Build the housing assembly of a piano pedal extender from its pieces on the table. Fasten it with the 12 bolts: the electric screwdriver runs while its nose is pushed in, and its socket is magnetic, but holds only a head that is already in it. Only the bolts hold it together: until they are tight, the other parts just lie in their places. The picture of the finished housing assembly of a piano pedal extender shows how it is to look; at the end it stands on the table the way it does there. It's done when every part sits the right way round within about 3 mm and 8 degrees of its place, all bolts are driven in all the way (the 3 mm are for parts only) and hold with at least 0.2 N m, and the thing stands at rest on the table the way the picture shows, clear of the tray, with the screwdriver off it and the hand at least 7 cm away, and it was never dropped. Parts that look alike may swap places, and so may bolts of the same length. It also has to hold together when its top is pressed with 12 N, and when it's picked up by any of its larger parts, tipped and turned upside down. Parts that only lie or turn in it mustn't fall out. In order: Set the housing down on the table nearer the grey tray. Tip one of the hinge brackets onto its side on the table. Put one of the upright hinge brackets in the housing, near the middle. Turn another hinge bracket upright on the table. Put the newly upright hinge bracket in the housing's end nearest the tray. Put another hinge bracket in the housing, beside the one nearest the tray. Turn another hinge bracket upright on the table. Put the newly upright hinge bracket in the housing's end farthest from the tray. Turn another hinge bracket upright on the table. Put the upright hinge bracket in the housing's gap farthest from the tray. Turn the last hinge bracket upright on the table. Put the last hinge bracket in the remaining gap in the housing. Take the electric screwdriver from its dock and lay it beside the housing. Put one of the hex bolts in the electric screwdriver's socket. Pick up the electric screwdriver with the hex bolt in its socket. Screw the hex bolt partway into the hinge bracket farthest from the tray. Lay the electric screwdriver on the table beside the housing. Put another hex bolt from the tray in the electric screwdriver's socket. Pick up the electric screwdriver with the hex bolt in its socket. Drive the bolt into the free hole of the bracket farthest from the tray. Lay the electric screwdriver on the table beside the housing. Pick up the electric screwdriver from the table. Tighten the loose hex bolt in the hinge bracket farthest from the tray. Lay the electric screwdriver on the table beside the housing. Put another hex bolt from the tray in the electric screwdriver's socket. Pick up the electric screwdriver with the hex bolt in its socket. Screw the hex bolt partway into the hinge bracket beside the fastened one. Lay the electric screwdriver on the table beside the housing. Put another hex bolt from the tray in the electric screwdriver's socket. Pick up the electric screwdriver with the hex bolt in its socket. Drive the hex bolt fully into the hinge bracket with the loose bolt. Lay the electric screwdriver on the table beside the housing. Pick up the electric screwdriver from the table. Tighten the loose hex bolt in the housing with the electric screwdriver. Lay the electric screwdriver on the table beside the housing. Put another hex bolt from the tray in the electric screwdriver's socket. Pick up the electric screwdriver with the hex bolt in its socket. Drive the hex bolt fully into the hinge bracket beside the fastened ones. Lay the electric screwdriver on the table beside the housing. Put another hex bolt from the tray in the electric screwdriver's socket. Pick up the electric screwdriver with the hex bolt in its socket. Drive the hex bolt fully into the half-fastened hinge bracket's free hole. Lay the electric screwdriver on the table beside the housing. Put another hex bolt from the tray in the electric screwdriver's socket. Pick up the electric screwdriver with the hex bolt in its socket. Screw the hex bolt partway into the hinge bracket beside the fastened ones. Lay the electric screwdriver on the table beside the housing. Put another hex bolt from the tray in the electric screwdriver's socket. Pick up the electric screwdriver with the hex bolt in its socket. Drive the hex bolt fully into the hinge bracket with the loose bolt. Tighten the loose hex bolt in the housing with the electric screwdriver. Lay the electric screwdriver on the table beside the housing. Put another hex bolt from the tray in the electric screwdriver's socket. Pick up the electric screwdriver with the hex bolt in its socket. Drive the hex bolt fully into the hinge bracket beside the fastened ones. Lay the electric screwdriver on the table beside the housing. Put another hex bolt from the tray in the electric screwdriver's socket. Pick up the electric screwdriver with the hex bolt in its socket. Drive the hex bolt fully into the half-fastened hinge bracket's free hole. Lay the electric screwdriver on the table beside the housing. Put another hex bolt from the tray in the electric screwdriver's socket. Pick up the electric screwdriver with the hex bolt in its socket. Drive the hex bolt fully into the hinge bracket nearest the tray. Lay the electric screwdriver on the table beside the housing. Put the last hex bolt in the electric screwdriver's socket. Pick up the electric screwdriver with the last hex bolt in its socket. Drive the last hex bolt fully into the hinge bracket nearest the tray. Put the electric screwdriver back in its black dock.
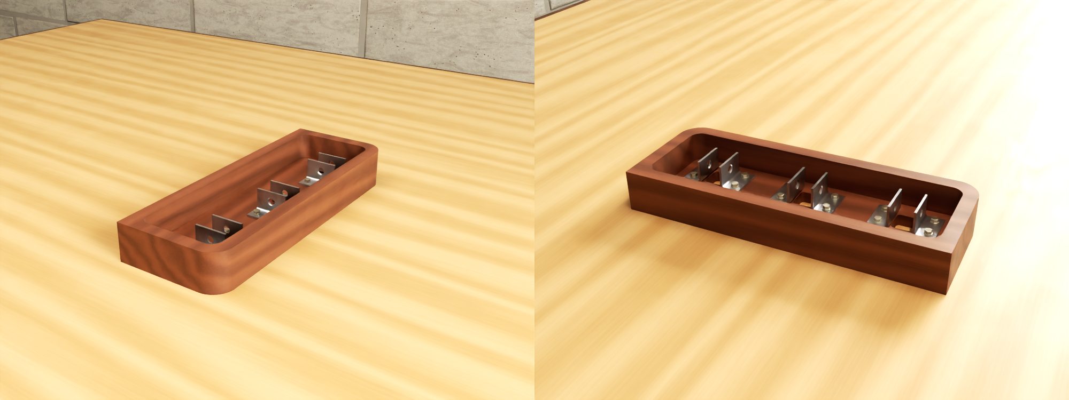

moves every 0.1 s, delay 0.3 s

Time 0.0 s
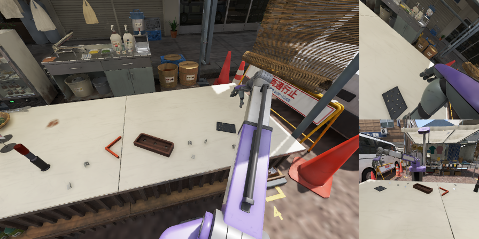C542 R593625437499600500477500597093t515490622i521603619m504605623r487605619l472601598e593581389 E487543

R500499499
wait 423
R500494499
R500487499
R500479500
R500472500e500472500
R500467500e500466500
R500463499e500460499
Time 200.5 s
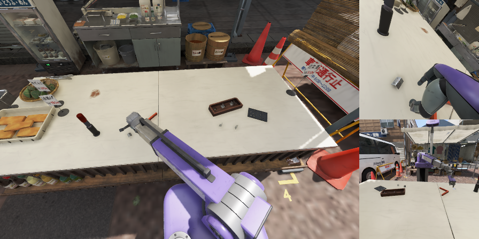C554 R419710383504600492446509584020t515520622i515575623m506536587r492531578l482532571e453650348 E495554

hold
hold
hold
hold
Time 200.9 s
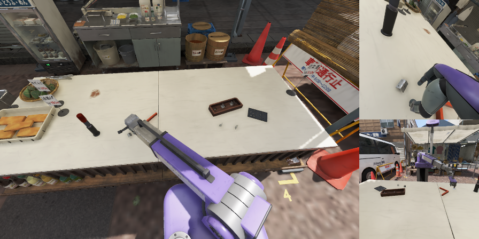C554 R416713382504600492445508583020t515520622i515575623m506536587r492531578l482532571e450653347 E495554

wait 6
R500499500500499500500
R494501497
R487503493500499500500
R480505489500498500500
R479505489
R485508492
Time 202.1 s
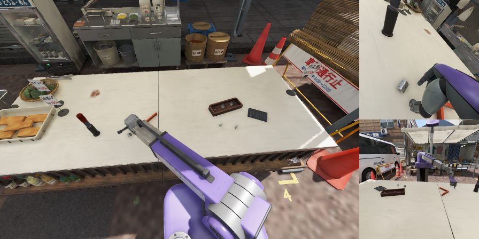C554 R415713382504600492444509583020t515520622i515575623m506536587r492531578l482532571e450654347 E495554

R493510496500499500500
R499511499
R501508500
R501505500
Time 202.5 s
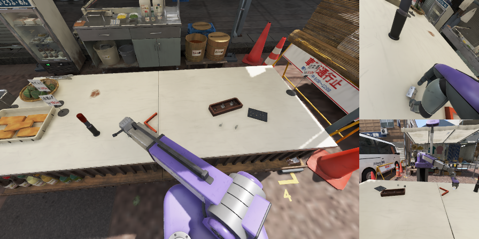C554 R408716378504600492443509582020t515520622i515575623m506536587r492531578l482532571e443656345 E495554

R501503500
hold
hold
hold
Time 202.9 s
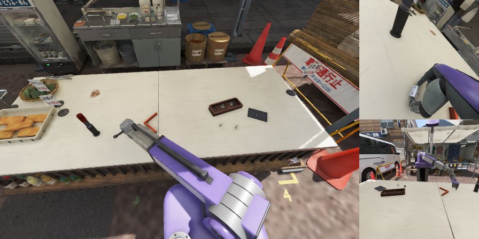C554 R408719378504600492443509581020t515520622i515575623m506536587r492531578l482532571e443659345 E495554

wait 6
R501500500
hold
hold
hold
hold
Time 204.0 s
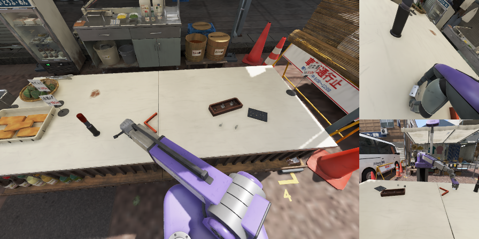C554 R408720378504600492443509581020t515520622i515575623m506536587r492531578l482532571e443659345 E495554

hold
hold
hold
hold
R501500499
hold
hold
R501501500
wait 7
R501500500t500503500i500498500
R501499500t500504499m500500499l500500499
Rt501509499i501493500m500499497r500499497l501500497
Rt501511498i501490499m500498496r500499496l502499496
Ri501490499m500498496r500499496l502499496
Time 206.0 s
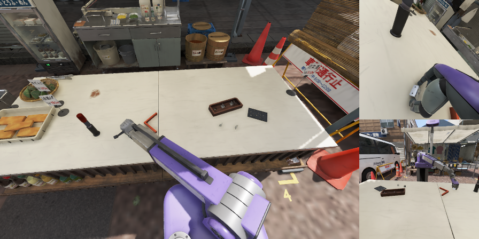C554 R408720378504600493442508581019t515521622i515575623m506536587r492531578l482532571e443660345 E495554

Rt501508498i501491499m500498496r500499496l501499496
Rm500498496r500499496l501499496
Rt501508498m500499496r500499496l501499496
Rt500509498i500492498m500499496r500499496l501499496
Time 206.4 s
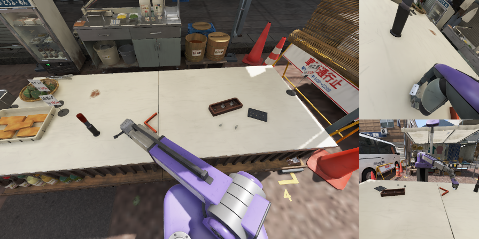C554 R408720378504600492443509581008t515528621i516568623m506534583r492530574l483531567e443660345 E495554

R501498499i500496499m500499496r500499496l501500496
R501497499t500503500m500499496r500499496
Ri500499500m500499496r500499496l500500498
R500497500t500502500i500499500m500499496r500500496l500500498
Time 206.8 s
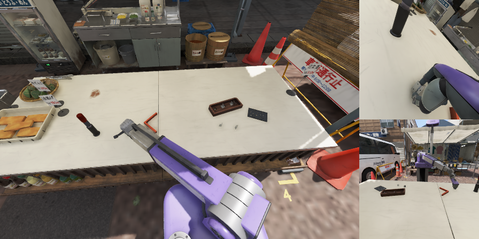C554 R408720378504600492443509581000t516536619i516560621m506533578r492529570l484530562e443660345 E495554

Ri500498500m500500496
R501497500t500503499i500498500r500500497l500501499
Rt500503499i500497499m500501498r500501497l500501499
Rt500507499i501494498m500501498
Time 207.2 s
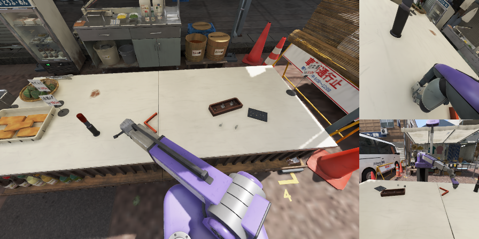C554 R408719378504600492443509581000t516538619i516558621m507532573r492528566l484530558e443659345 E495554

Rt500507499i501493498
R500500500
hold
Rt501507498
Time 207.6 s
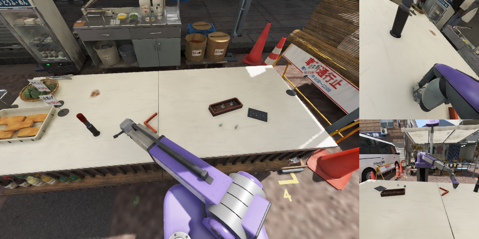C554 R408719378504600492443509581000t516541619i517556621m507533570r492529564l483531556e443659345 E495554

Ri501493498
hold
Rt501506498i501494498
Rt500504499i500497499
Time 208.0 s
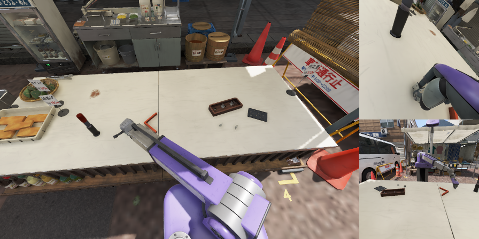C554 R408719378504600492443509581000t515541620i517556621m507533570r492529563l483531556e443659345 E495554

Rt500501500i500499500
Rt500499500i500501500r500499500
Rr500500501
Ri500501500r500501500
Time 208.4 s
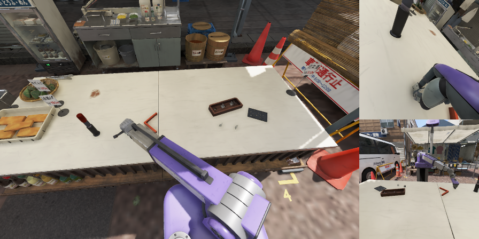C554 R408719378504600492443509581000t515541620i517556621m507533570r492529563l483531556e443659345 E495554

Rt501499499r500501500
Rt500497500i499502501r500500499
Rt500498500
Rt500498500i500502500m500500502r500500501l500500501
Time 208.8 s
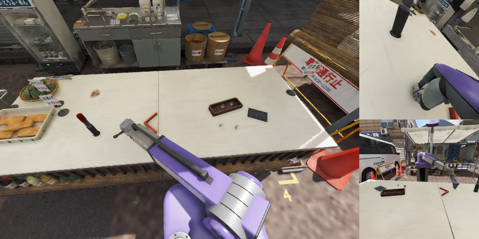C554 R408719378504600492443509581000t515540621i517558621m507533570r493529564l483531557e443659345 E495554

Rt500498501i500502501m500501507r499500506l500500506
Rt500497501i500503500m500501511r499501506l499500505
Rt500494502i499505501m500502511l499501509
Rt500494501m500502509r500500506l500500504
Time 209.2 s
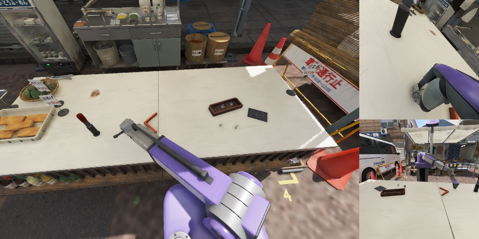C554 R408719378504600492443509581000t515537620i516559622m507533571r493529565l483531557e443659345 E495554

Rm500502506r500500506l500500506
Rl500501506
Rm500501502r499502504
R501498499t500499500i500501500r500501502
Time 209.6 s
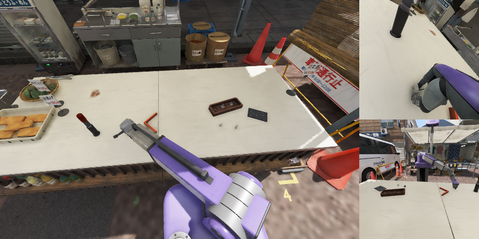C554 R408719378504600492443509581003t515532622i515564623m507535584r492530573l482531565e443659345 E495554

R502497499t500498500i500502500r500501501
R502494499
R502490500t500498500
R501485500
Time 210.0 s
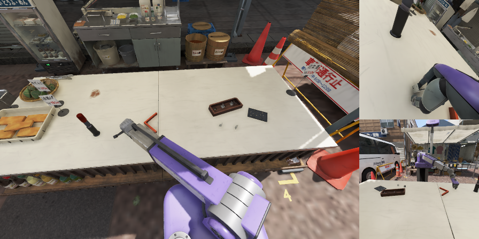C554 R408719378504600492443509581005t515530622i515565623m507536586r491531578l482532570e443659345 E495554

R500482500
R504481501
R515483506
R523485509
